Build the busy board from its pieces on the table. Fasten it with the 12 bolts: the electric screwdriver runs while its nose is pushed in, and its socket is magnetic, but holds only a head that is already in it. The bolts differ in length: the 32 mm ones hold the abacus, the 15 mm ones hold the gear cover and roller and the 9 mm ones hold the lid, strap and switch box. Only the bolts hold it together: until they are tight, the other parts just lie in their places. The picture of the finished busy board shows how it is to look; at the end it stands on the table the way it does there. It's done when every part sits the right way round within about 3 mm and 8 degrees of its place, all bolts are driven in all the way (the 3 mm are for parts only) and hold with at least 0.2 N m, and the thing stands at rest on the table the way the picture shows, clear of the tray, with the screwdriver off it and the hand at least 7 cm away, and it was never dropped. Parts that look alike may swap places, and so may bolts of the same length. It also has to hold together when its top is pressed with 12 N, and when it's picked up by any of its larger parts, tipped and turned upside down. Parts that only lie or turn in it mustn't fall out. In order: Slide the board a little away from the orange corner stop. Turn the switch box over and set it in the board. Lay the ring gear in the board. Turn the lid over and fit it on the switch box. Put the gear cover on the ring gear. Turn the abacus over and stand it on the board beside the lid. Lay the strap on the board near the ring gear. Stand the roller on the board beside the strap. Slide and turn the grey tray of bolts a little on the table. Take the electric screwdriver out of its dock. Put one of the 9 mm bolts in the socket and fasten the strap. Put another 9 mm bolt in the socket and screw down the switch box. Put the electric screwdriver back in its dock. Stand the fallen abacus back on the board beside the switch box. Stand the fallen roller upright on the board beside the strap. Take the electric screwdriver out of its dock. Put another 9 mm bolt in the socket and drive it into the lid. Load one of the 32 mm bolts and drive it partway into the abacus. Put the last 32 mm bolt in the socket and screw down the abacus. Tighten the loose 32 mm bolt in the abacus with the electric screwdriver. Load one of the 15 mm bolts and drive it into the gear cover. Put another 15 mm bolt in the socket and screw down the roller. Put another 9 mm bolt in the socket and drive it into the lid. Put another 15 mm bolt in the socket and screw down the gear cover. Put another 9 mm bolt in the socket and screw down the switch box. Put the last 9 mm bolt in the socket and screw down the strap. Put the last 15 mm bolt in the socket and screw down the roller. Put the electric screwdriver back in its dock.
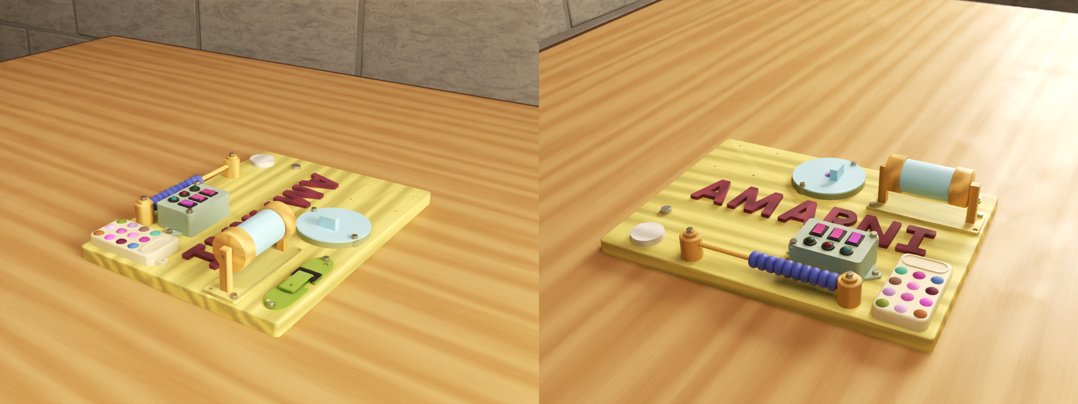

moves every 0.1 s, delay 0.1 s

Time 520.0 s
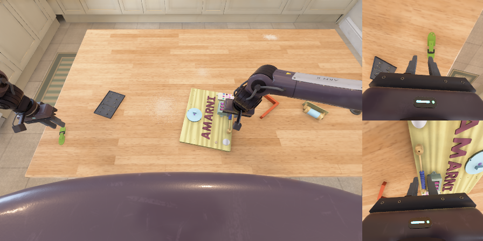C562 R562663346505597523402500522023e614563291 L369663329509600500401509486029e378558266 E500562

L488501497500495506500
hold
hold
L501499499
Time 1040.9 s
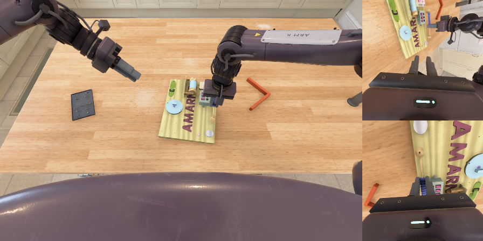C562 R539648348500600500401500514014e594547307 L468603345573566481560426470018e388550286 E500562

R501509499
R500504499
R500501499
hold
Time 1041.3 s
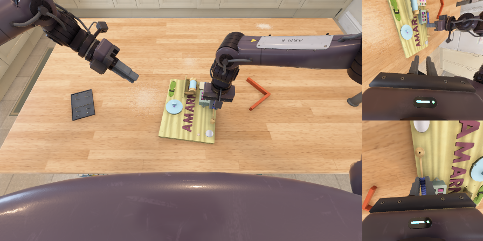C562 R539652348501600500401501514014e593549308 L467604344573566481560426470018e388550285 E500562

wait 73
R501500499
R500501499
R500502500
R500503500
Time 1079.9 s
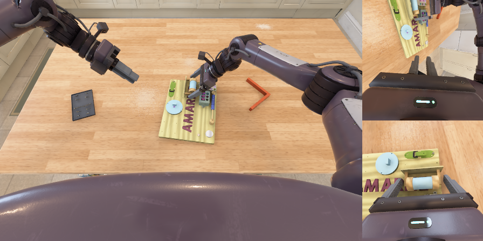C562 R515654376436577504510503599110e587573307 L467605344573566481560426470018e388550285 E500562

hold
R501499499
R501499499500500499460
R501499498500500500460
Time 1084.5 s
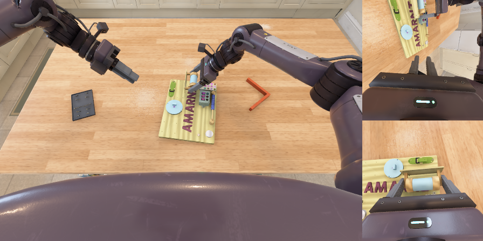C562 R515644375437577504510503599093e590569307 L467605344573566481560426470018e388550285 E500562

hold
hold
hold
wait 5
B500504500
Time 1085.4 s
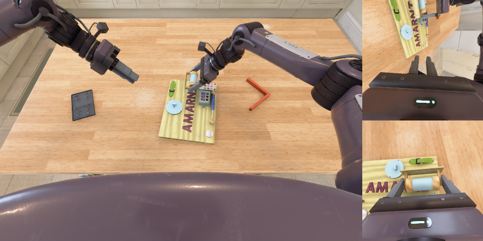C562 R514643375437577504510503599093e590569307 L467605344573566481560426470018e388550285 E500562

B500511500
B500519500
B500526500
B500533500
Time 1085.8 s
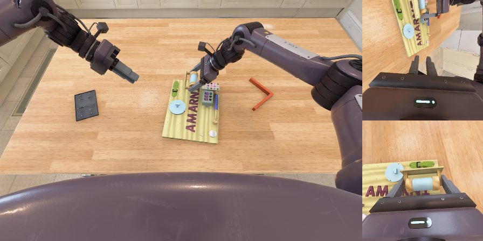C562 R514643375436577504510503599093e590569307 L467605344572567481560426470018e388550285 E500562

B500540500
B500545500
B500550500
B500554500
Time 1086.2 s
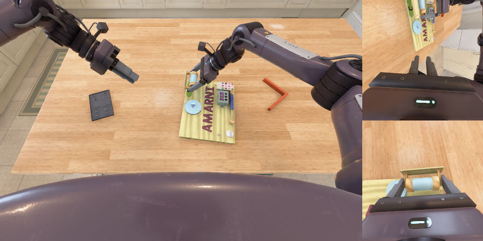C562 R514643375436577504510503599093e592569307 L467605344572566481560426470018e390550285 E500562

B500558500
B500561500
B500564500
B500564500
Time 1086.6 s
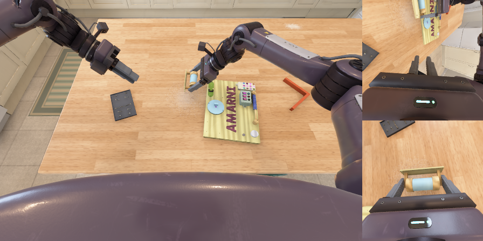C562 R514643375436577504510503599093e593569307 L467605344572566481560426470018e391550285 E500562

B500565499
B500564499
B500562500
B500560500
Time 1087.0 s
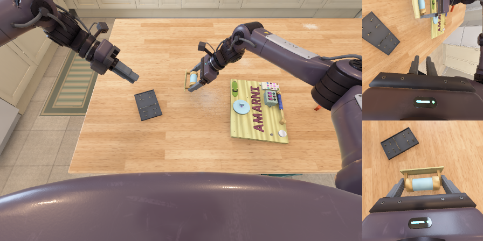C562 R515643375437577504510503599093e594569307 L467605344573566481560426470018e391550285 E500562

B500557500
B500553500
B500549500
B500544500
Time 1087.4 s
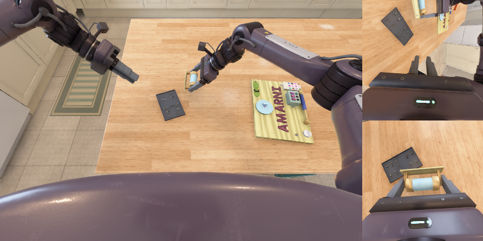C562 R515643375437577504510503599093e593569307 L467605344573566481560426470018e391550285 E500562

B500537500
B500530500
B500524500
B500517500
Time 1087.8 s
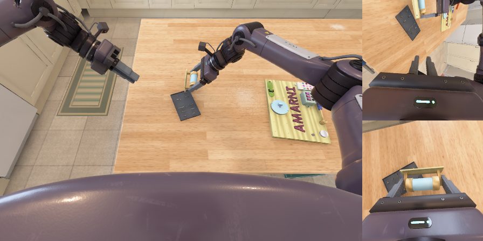C562 R515643375437577504510503599093e592569307 L468605344573566481560426470018e390550285 E500562

B500510500
hold
hold
hold
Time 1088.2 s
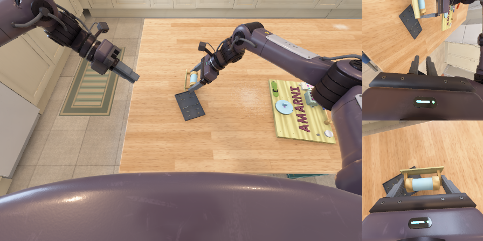C562 R515643375437577504510503599093e591569307 L467605344573566481560426470018e388550285 E500562

hold
hold
hold
hold
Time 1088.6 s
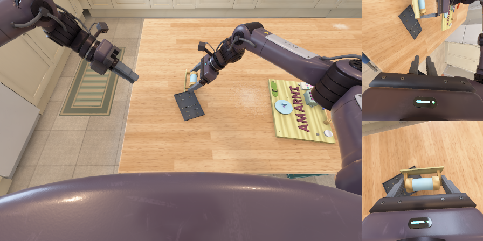C562 R514643375437577504510503599093e590569307 L467605344573566481560426470018e388550285 E500562

hold
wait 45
R501496498
R501490498
R501481499
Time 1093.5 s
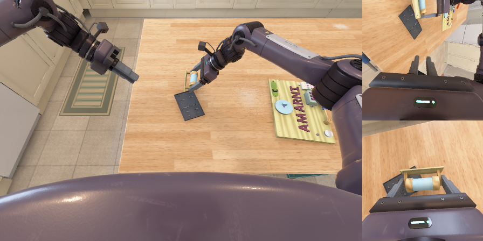C562 R515642375437577504510503599093e590569307 L467605344573566481560426470018e388550285 E500562

R500472499
R500468500
R500474499
R500483498
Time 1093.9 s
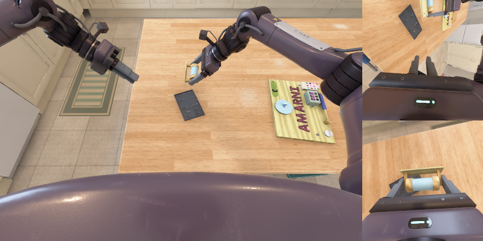C562 R514631375437577504510503599093e592565307 L467605344573566481560426470018e388550285 E500562

R500492498
R501497499
hold
hold
hold
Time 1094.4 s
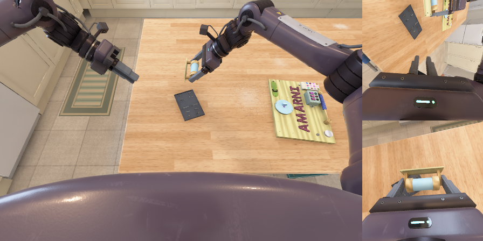C562 R514628375437577504510503599093e593563307 L467605344573566481560426470018e388550285 E500562

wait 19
R502499500
R505499505501500499500
R509499510502501497500
R512498515503502495500
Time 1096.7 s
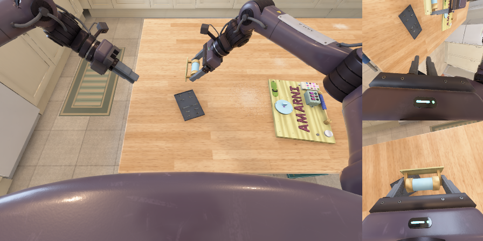C562 R516628377437578505510502600093e592562307 L467605344572566481560426470018e388550285 E500562

R516498519504502494500e486496507
R521497523505502493500
R525497525505502492500e482495508
R528495527506502491500
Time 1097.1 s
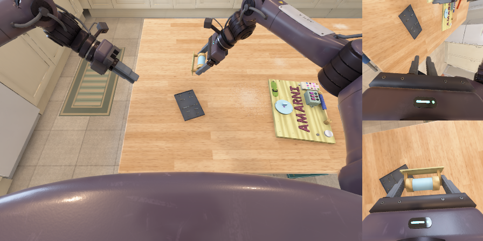C562 R524627387445583511513495599093e588560309 L467604344572566481560426470018e388550285 E500562

R532495528507502490500e477493508
R536494528508502489500
R538496525507502488500e474492508
R541494525508502486500
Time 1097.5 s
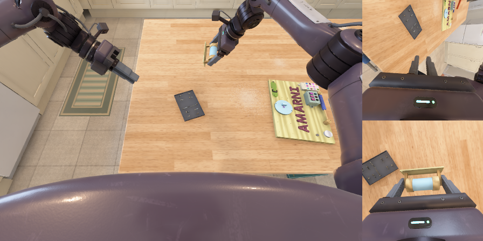C562 R538626400459589521513483598093e581557312 L467605344572566481560426470018e388550285 E500562

R543493523508502486500e473493506
R550492523509502485500
R558494520509502483500
R562492518511503482500e505501499
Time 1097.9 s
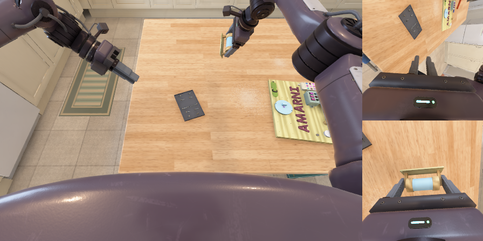C562 R558623412480592533510468594093e572553314 L467605344573566481560426470018e388550285 E500562

R562492513510503482500e528510494
R563493508509504483500
R560492504508504485500e532514489
R554493500507505486500 Le503501504
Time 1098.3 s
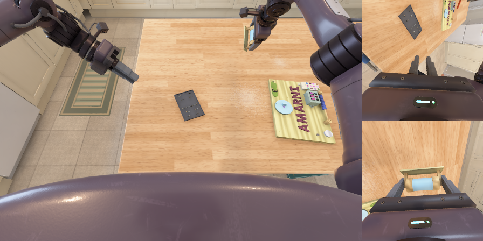C562 R585620419506588546504454588093e581555312 L467605344572566481560426470018e387550285 E500562

R550494496506505488500
R541495495505504490500e520512489
R533495494504504492500
R523498494503503494500
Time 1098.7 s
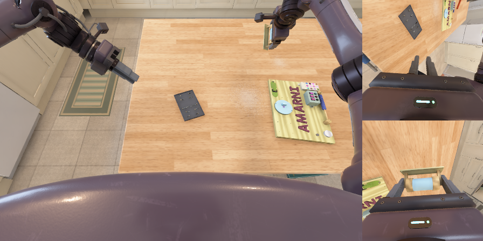C562 R606618418523582552502446584093e594562306 L467605344573566481560426470018e387551285 E500562

R513498496
R505498497501501499500
hold
hold
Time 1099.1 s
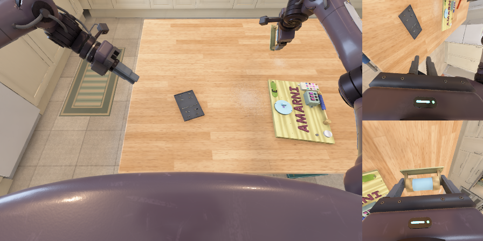C562 R611617417528580553501444583093e598563303 L467605344572566481560426470018e387551285 E500562

hold
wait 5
R504499497499500499500
R514498495497502497500e492500505
R527498490494504495500
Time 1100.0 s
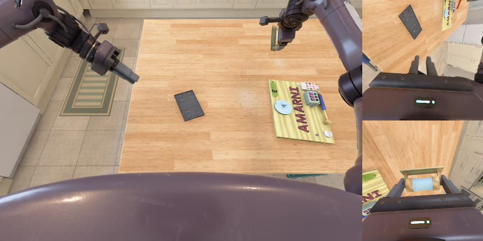C562 R613617417529580552501445584093e598563304 L467605344572566481560426470018e387551285 E500562

R540499483491505492500e490495507
R552498476488506489500e490493507
R562499465483508486500e490493507
R569499452479509484500e495495504
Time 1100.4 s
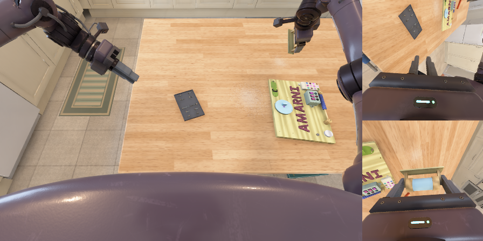C562 R632616409544582536502459591093e596561305 L467605344572566481560426470018e387550285 E500562

R567500442477510484500e503500498
R558499440478510485500e509506494
R545499444481508488500e511508492
R531499455485507492500e509509493
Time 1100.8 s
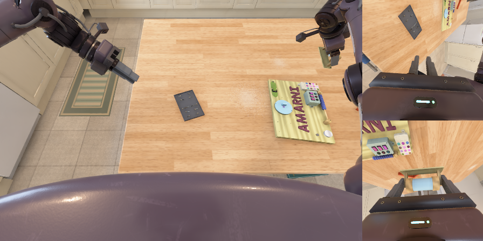C562 R659617386565576502509489599093e598561304 L467605344572566481560426470018e387550285 E500562

R516497472491505495500
R504498487
hold
hold
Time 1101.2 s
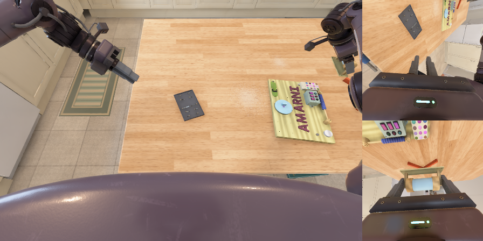C562 R666616377569572490514500599093e602563301 L467605344572566481560426470018e387550285 E500562

hold
hold
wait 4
R495502497
R489505497
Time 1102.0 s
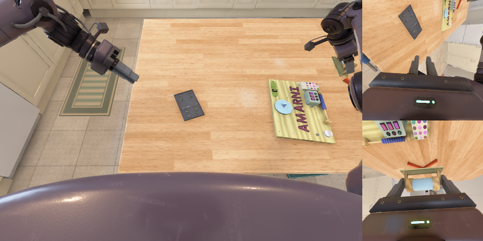C562 R665616377569572490514500599093e602563301 L467605344572566481560426470018e387550285 E500562

R480511498
R472516498
R466520497
R462522496
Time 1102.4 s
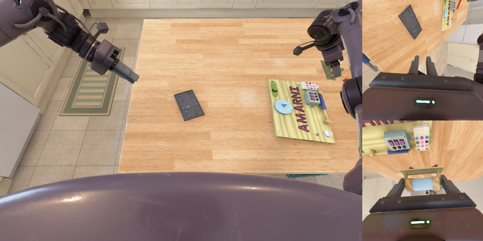C562 R656622377569572491514500599093e601568301 L467605344572566481560426470018e387550285 E500562

R461522496
R462522496
R463523497
R465523497
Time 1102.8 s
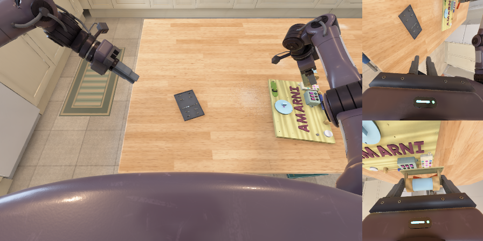C562 R640633376569572491514500599093e597576300 L467605344572566481560426470018e387550285 E500562

R472522497
R479521498
R488519498
R495516498
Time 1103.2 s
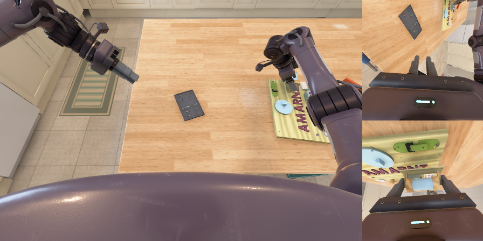C562 R629643376569572490514500599093e592581301 L467605344572566481560426470018e387550285 E500562

R499511498
R500506498
R500503498
hold
